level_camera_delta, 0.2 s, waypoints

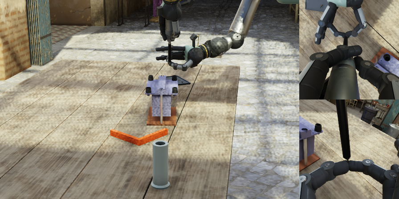R 72 424 1876, -88 21 -42, -47 -37 81, 0, tips 0 -9 128, 23 77 146, 0 5 130, -23 78 145. L 77 300 1810, 2 91 41, 42 36 -83, 24, tips 0 14 143, 23 9 139, 0 -27 145, -23 -1 146. Camera 568, 0 29 96, 100 1 0

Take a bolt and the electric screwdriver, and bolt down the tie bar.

R500500499500499500500t500505496i500501500m500494496r500500500 L500499500500500500486t500474485i500501500m500530487r500501500
